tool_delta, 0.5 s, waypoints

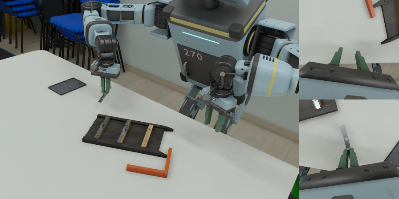R -137 639 1160, 0 100 0, -98 0 19, 7. L 262 583 871, 1 100 0, -60 0 80, 40. Base. Camera 1461, 4 50 87, 100 -8 0

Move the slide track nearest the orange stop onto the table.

R495505534500500500499 L500499500 B500500500
